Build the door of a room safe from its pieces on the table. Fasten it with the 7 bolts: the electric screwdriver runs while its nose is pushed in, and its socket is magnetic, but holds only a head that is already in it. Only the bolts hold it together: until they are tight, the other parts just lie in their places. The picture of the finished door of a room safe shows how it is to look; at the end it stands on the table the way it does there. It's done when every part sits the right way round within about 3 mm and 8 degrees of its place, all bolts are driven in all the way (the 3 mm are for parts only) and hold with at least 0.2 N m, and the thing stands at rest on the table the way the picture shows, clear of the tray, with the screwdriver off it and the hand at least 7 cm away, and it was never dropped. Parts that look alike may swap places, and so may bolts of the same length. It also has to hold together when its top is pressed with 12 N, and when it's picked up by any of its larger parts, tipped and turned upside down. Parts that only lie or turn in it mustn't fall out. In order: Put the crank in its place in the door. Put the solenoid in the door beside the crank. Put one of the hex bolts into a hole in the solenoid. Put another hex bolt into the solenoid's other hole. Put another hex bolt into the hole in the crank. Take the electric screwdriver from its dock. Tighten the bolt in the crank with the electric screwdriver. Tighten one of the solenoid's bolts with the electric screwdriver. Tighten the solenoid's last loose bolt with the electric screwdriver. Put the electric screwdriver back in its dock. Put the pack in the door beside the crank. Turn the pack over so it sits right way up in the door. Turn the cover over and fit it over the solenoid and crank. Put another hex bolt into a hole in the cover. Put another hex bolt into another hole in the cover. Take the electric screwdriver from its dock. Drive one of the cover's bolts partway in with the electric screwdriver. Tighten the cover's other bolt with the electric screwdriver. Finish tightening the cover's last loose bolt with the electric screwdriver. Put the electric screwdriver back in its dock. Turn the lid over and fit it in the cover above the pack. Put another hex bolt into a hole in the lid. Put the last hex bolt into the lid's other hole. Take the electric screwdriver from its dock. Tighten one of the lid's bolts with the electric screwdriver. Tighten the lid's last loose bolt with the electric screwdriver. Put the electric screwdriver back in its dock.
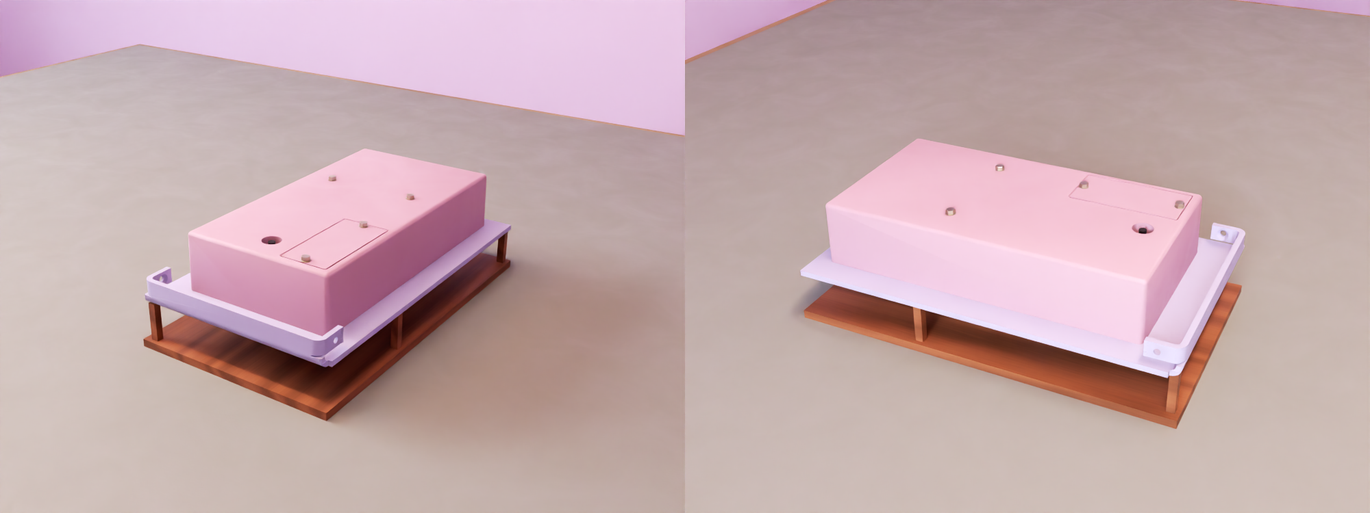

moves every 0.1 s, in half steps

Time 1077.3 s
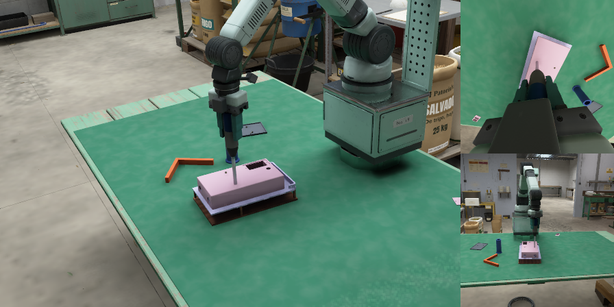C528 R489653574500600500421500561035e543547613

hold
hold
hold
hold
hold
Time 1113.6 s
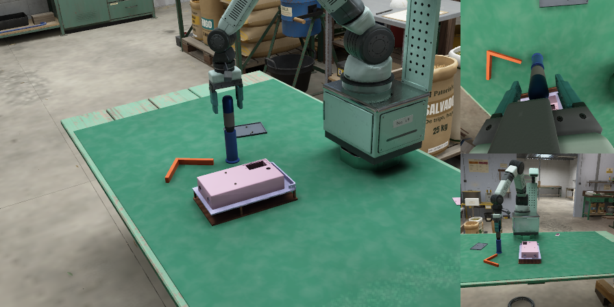C528 R485662648500600500595500532072e538545632

R503412493500496500500
R507408484502488502500
R515432471504476501500
R524466461504464501500
R528492454504458501500
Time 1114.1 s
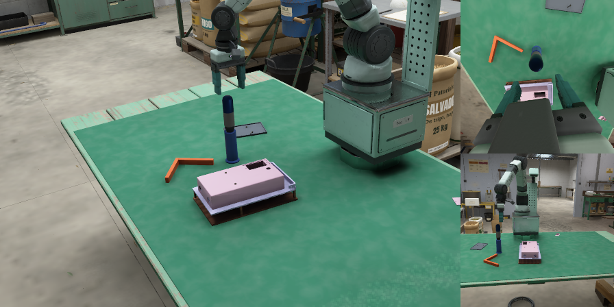C528 R489645641498600502586501551072e552535632

R528506452504456501500
R527512448505452503500
R527514448503452504476
R533516437503448504500
R537518433503444506500
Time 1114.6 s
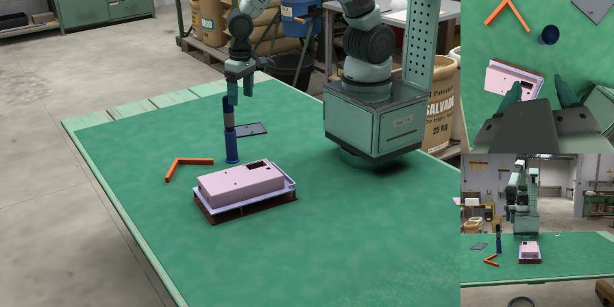C528 R497649626493600504555501583061e559533629

R538518430503440508500
R542518426503436508500
R542518426501436508500
R540518428501436506500
R542520429501434506500
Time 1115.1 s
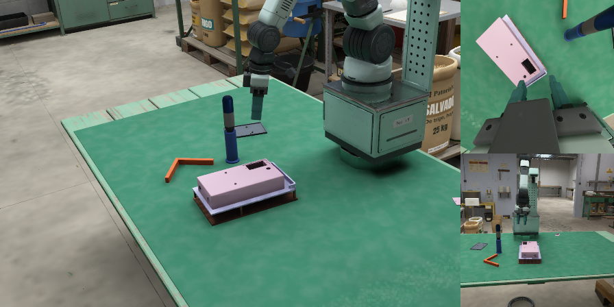C528 R508653607485599500499500600048e564531626

R543520431499434508500
R543520435497434509500
R544518437497434507500
R546520437495436505500
R547522433495434505500
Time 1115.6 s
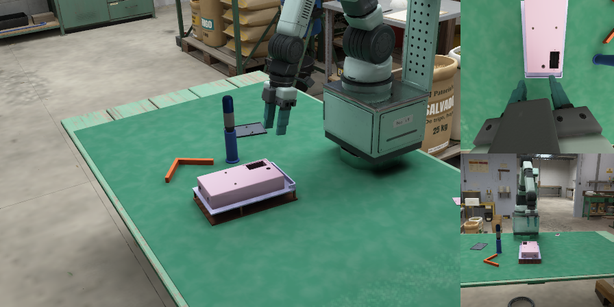C528 R520659589482598487441500581048e564532624

R545522433495436505500
R541522434493436505500
R546522437492436503500
R553520444492436503500
R560520451492436503500
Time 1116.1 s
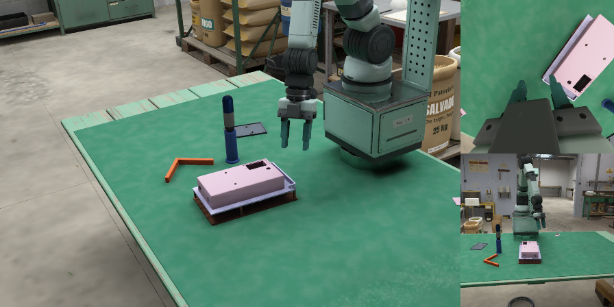C528 R533665572490596473405500533048e557536622

R567520456492436501500
R570520457492434499500
R566518460492436499500
R568518459491436497500
R570520461491436497500
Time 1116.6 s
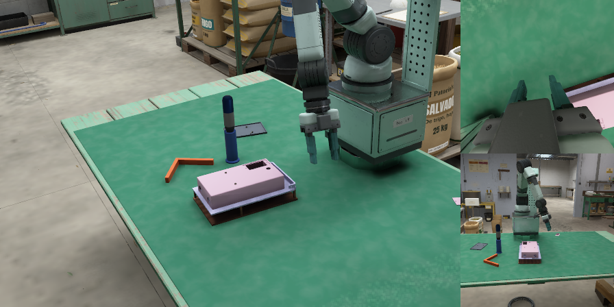C528 R552670561510593466404500472048e546542620

R571520463493436497500
R571518467493436495500
R576520470493434495500
R575522478495436495500
R579520486495436493500e445570477
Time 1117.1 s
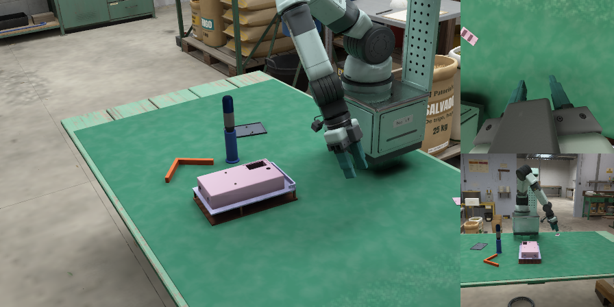C528 R572676553533591474437500422048e533556614

R578518492495436493500
R581520496497434492500
R581522496497436492500
R579520496499436492500
R577518496499436492500
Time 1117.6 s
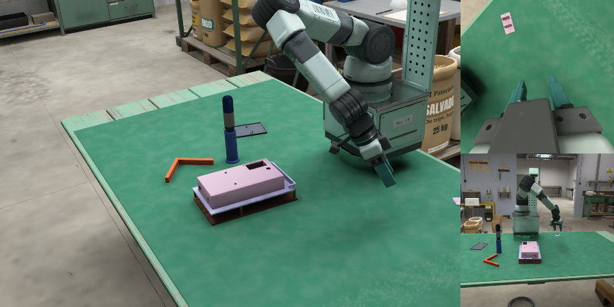C528 R593681552548588497493500400048e524576604

R577518498501434492500
R575518501501436492500
R582520502503436491500
R584522501503436493500
R582520502503436493500
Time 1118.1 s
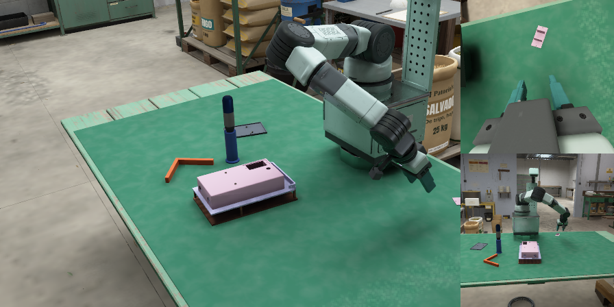C528 R613686552548584525547500412048e531596583

R578520504505436495500
R578520506505436495500
R578518506505436495500
R574518505505440495500e601550437
R570518504506444497500
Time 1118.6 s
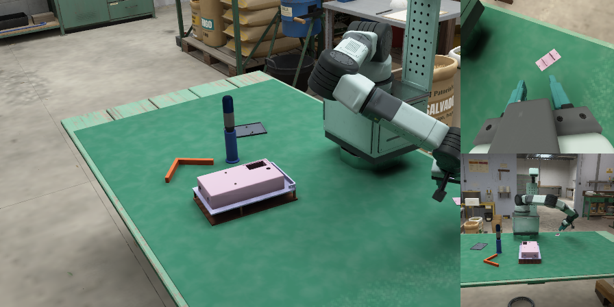C528 R635691554526579555591500458048e555610563

R561516501506450499500
R555512498504456499500
R547512500504462499500
R535514504502470500500
R526520510502478500500
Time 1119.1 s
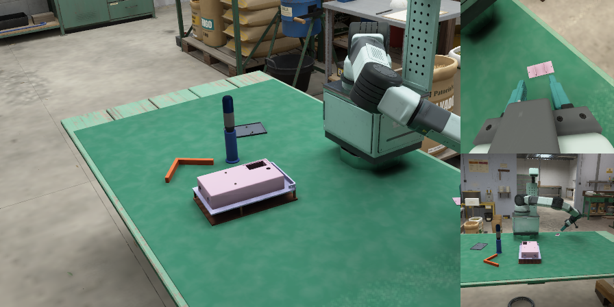C528 R647694554506577563600500491048e579617555

R519524515502484500500
R509526517
R502522514
R499512508
hold
